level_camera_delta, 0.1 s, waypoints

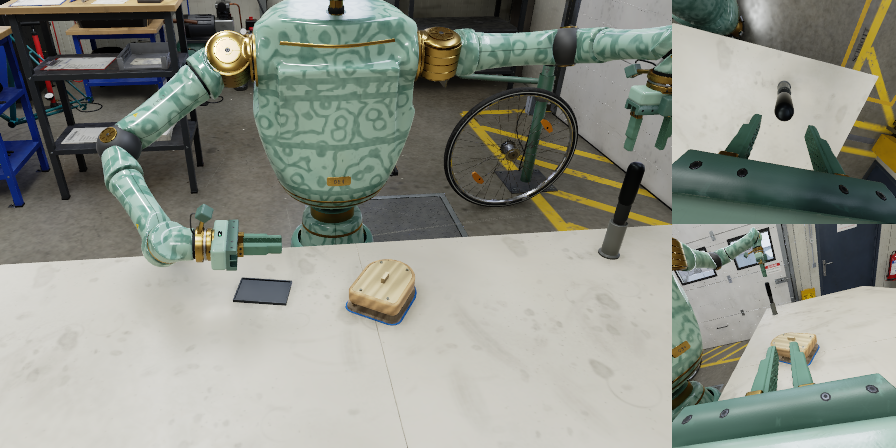R -117 607 895, 99 7 11, 11 0 -99, 17. L 655 470 1076, 0 100 0, 99 0 11, 60. Camera 756, 0 53 85, 100 0 0

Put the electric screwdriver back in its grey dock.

R500500500499500501500 L499495499500500501500
